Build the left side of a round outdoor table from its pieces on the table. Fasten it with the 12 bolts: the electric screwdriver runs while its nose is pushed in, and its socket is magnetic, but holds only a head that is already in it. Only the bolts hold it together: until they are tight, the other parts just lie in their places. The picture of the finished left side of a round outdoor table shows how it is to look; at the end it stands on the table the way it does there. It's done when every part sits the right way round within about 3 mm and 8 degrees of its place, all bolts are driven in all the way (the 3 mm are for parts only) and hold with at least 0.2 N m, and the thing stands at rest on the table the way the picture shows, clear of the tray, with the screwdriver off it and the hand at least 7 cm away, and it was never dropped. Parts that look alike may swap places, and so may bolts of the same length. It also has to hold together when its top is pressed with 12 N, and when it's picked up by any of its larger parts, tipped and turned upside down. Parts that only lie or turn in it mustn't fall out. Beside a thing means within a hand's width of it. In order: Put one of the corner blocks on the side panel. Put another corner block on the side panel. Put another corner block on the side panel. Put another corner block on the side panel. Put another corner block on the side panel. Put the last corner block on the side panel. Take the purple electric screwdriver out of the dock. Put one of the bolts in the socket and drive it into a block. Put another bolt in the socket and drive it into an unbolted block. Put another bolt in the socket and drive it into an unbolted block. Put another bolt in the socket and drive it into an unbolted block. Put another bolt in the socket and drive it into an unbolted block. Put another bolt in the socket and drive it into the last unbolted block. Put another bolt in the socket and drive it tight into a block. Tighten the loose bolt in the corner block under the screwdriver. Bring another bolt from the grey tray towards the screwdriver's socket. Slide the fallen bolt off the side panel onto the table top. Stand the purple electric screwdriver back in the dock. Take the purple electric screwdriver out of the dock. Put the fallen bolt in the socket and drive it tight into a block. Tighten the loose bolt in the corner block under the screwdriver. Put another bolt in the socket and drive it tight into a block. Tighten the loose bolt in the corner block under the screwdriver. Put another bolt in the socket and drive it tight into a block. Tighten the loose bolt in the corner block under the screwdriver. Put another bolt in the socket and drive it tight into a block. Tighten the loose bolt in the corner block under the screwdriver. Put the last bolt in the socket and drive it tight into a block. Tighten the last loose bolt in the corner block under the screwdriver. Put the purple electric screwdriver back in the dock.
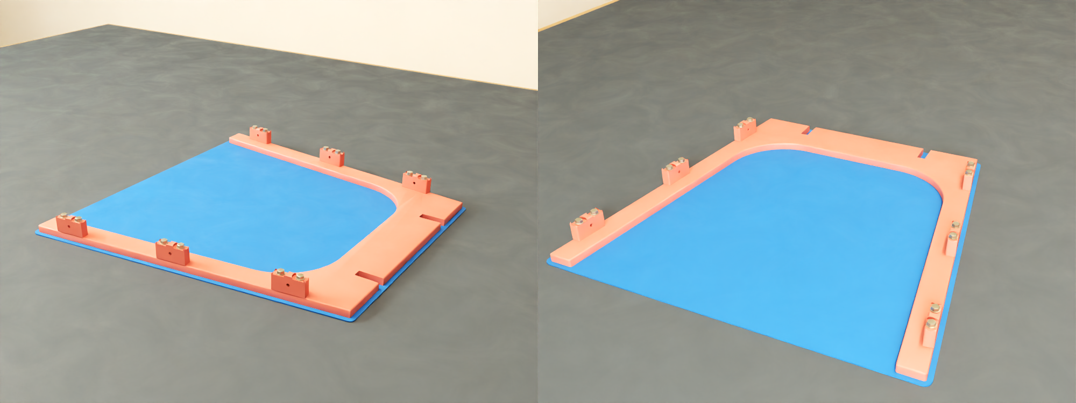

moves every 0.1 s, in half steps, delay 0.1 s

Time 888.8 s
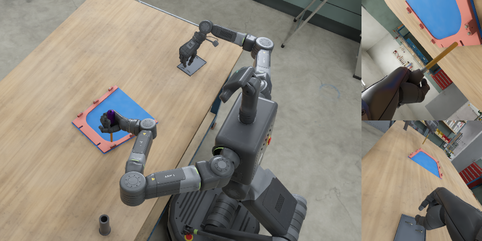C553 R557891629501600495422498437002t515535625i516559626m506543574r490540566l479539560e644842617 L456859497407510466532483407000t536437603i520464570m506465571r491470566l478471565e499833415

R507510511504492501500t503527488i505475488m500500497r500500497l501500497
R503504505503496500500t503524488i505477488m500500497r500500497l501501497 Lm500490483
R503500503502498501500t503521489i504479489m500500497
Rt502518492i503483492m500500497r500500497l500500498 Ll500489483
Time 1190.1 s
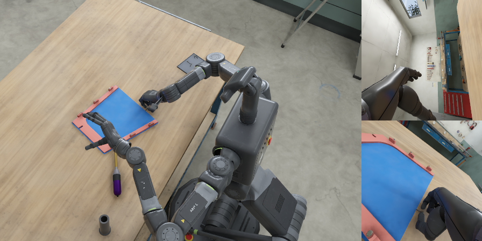C553 R507907563494600497420497560002t517535606i518559608m506543574r490540566l479539559e589861604 L452826469406533510508548413096t515512623i521394624m504393625r487393621l473399604e530832371

R503510500
R503510500i500501500
R504512501
hold
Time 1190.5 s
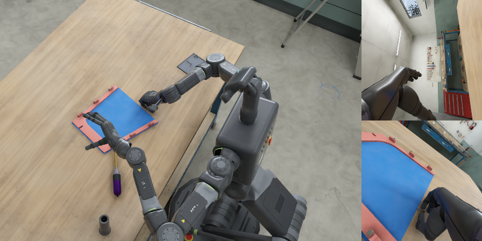C553 R507909563494600497420497560001t517535605i518559607m506543574r490540566l479539559e589862604 L452825469406533510508548413096t515512623i521394624m504393625r487393621l473399604e529832371

Rt500502500i500498500m500500499
Rt501504499i501495499m500500497r500500498l500500498
Rt501505498i501495498r500500497l501500497
Rt501504499m500500497
Ri500498500m500500497r500500497l501501497
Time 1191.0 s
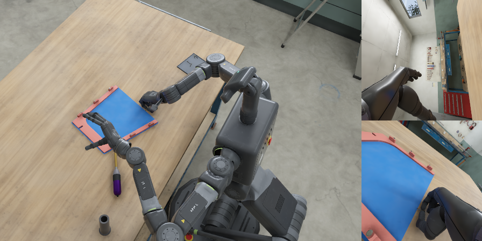C553 R507909563494600497420497560000t518539603i519555605m506543572r490540563l479539557e589862604 L452826469406533510508548413096t515512623i521394624m504393625r487393621l473399604e529832371

Rm500500497r500500497
Rm500500497l500500498
Rt500501501i500499501m500500497r500500497l500500498
Ri500498501m500500497l500500498
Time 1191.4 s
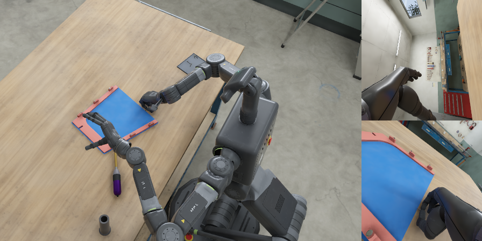C553 R507909563494600497420497560000t518540603i519554605m506543568r491540560l480540555e589862604 L452826469406533510508548413096t515512623i521394624m504393625r487393621l473399604e529832371

Rm500500497r500501497l500500498
Rm500500497l500501498
Rm500501498l500501499
Ri500500501m500501500r499502500
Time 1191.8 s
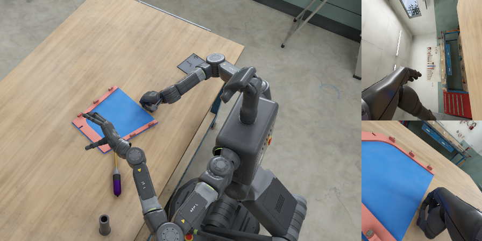C553 R507909563494600497420497560000t518541604i519553605m506543564r491541557l479540552e589862604 L452826469406533510508548413096t515512623i521394624m504393625r487393621l473399604e529832371

Rm500501502r499501501l500501501
hold
Rr500500501l500500501
hold
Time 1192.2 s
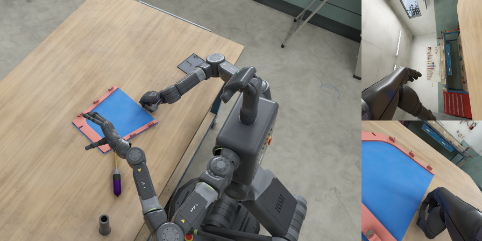C553 R507909563494600497420497560000t518541604i520553605m506544565r490542558l479541553e589862604 L452826469406533510508548413096t515512623i521394624m504393625r487393621l473399604e529832371

hold
hold
R508504506
R514502511
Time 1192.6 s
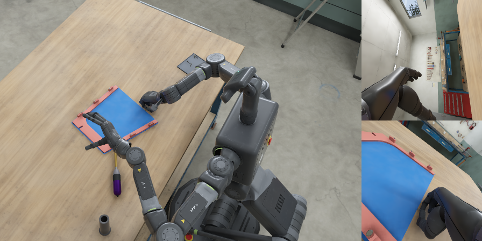C553 R507909563494600497420497560000t518541604i520553605m506545566r490542558l479541553e589862604 L452826469406533510508548413096t515512623i521394624m504393625r487393621l473399604e529832371

R517502517e514492514
R516502518i500500501
R515500520
R516500518t500501501
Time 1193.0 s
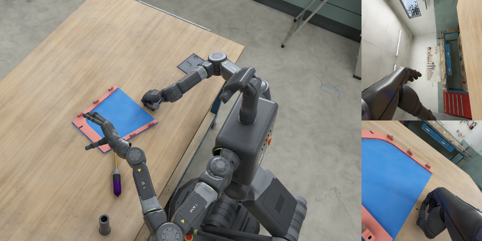C553 R509909566494600497420497560000t518541604i520552605m506545566r490542558l479541553e591861606 L452826469406533510508548413096t515512623i521394624m504393625r487393621l473399604e529832371

R515502517i500500501
R515502517
R516502518i500499500
R515504517
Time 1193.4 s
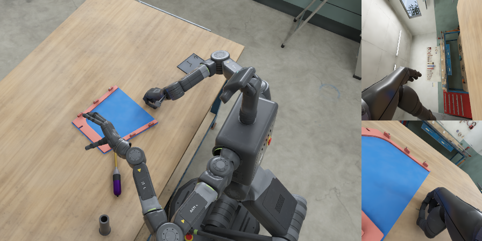C553 R512909569494600497420497560000t518542605i520552606m506545566r490542558l479541553e595860608 L452826469406533510508548413096t515512623i521394624m504393625r487393621l473399604e529832371

R513502516
R513502513
R510502510
hold
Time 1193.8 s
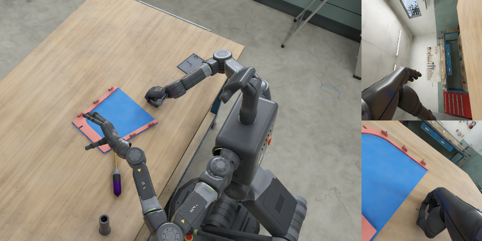C553 R513909571494600497420497560000t518542605i520552606m506545566r490542558l479541553e598860609 L452826469406533510508548413096t515512623i521394624m504393625r487393621l473399604e529832371

hold
R505502504
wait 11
Rt499501500
hold
hold
hold
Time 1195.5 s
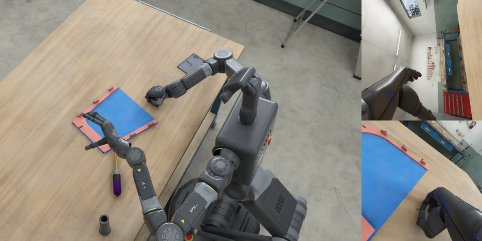C553 R514909572494600497420497560000t518542605i520552606m506545566r490542558l479541553e598860610 L452826469406533510508548413096t515512623i521394624m504393625r487393621l473399604e529832371

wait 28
R505502504500498500500
R508502509500484500500
R511502514500470500500
R513504516500464500500
R513504516500462500500
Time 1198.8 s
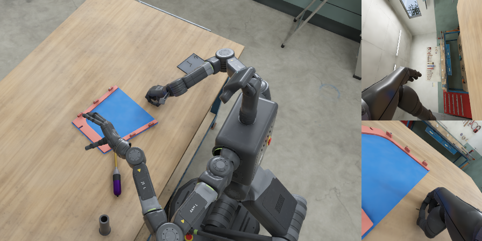C553 R514909573494600497416497555000t518542605i520552606m506545566r490542558l479541553e602858611 L452826469406533510508548413096t515512623i521394624m504393625r487393621l473399604e529832371

R513502516500460500500e540474517
R515502517500460500500
R515502517498460499500
R513502516498462499500
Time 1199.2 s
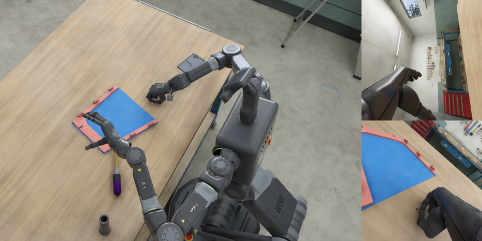C553 R517909575495600495404497528000t518542605i520552606m506545566r490542558l479541553e609854615 L452825469406533510508548413096t515512623i521394624m504393625r487393621l473399604e530832371

R513504516500462500500
R513504516500460500500
R515504517500460500500
R513502516500462500500
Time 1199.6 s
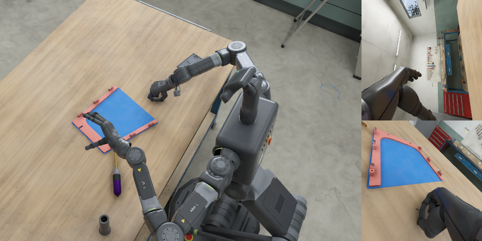C553 R519909578497600494400497501000t518542605i520552606m506545566r490542558l479541553e614850617 L452826469406533510508548413096t515512623i521394624m504393625r487393621l473399604e529832371

R513502516500462500500
R513502516500460500500
R513502516500460500500
R513502516500460500500
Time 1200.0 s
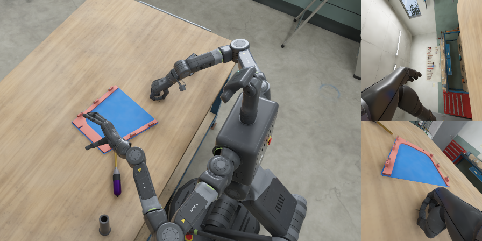C553 R521909580499600493403497475000t518542605i520552606m506545566r490542558l479541553e617847617 L452826469406533510508548413096t515512623i521394624m504393625r487393621l473399604e529832371

R513502516500462500500
R512502517500460500500
R511502514500460500500e490500500
R510502513498460499500t500501499
